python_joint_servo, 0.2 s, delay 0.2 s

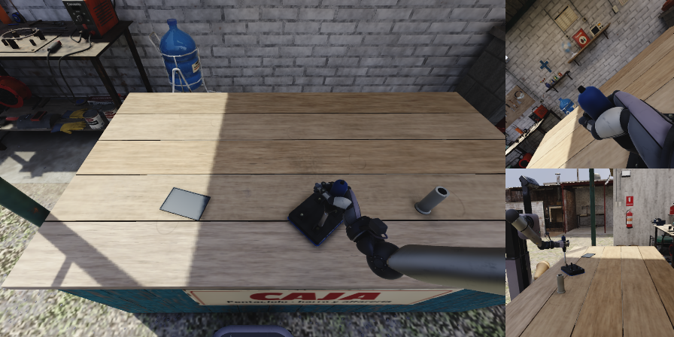R joints 145 67 -12 135 -67 57 64, 440 -164 222, 50 87 2, 87 -50 -7, 0, tips 12 40 101, 17 38 103, 4 39 102, -9 41 100. Torso joints 755. Base. Head 0 50. Camera 128 -2 664, 64 0 -77, 0 -100 0
arm.servo_j([2.529, 1.166, -0.211, 2.355, -1.172, 0.987, 1.120])
arm.gripper.move(0.000)
arm.move_thumb(0.012, 0.040, 0.101)
arm.move_index(0.017, 0.038, 0.103)
arm.move_middle(0.004, 0.039, 0.102)
arm.move_ring(-0.009, 0.041, 0.100)
torso.move(0.755)
base.move(0.000, 0.000, 0.000)
head.move(-0.001, 0.871)

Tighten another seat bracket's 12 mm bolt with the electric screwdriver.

arm.servo_j([2.480, 1.161, -0.164, 2.367, -1.135, 0.989, 1.037])
arm.move_thumb(0.024, 0.063, 0.088)
arm.move_index(0.015, 0.015, 0.087)
arm.move_middle(0.004, 0.034, 0.099)
